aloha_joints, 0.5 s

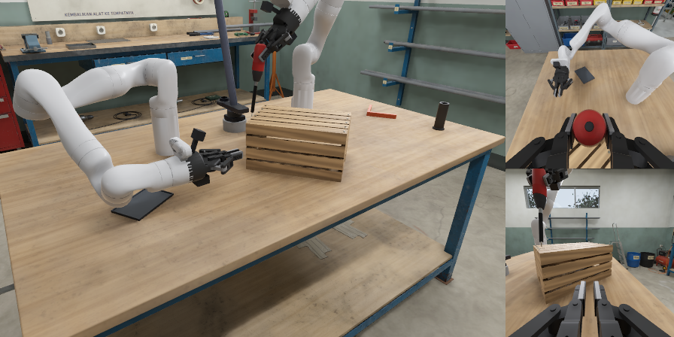R joints -65 88 -56 87 -16 73 126, 481 -312 133, 0 100 0, 100 0 0, 11. L joints -15 24 -72 103 -16 34 -124, 338 -115 366, -3 -74 -67, -100 4 -1, 37. Camera 1245 -787 534, -73 52 -44, 58 82 0
[-0.265, 0.416, -1.250, 1.791, -0.282, 0.590, -2.164, 0.43, -1.128, 1.543, -0.973, 1.516, -0.277, 1.275, 2.197, 0.13]

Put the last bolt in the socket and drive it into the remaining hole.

[-0.255, 0.433, -1.242, 1.823, -0.282, 0.549, -2.147, 0.32, -1.128, 1.543, -0.973, 1.516, -0.277, 1.274, 2.197, 0.13]
